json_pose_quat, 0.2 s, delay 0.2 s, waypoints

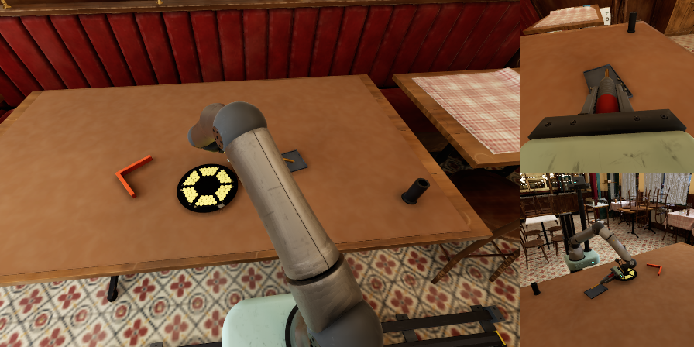R 581 64 61, -9 -91 -39, -100 10 0, 30. Base. Camera 9 141 653, 63 -7 -77, -12 -99 0
{"arm": {"position": [0.581, 0.064, 0.061], "rotation": [0.410, 0.561, -0.618, 0.368], "gripper": 0.030}, "base": [0.000, 0.000, 0.000]}

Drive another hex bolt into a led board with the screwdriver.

{"arm": {"position": [0.581, 0.064, 0.064], "rotation": [0.410, 0.560, -0.618, 0.370], "gripper": 0.000}, "base": [0.000, -0.001, 0.000]}
